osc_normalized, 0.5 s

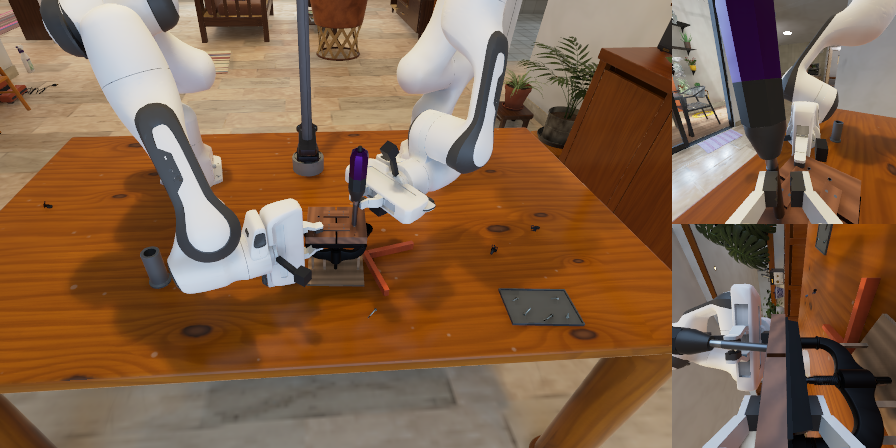R 497 14 133, -34 94 0, 0 0 -100, 34. L 472 102 206, 53 -85 3, -85 -53 1, 10. Camera 1118 3 669, -78 6 -63, 7 100 1

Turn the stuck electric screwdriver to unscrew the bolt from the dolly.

[0.000, 0.000, 0.000, 0.000, 0.000, 0.000, 1.00, -0.002, 0.003, 0.001, 0.001, 0.001, -0.013, 0.00]
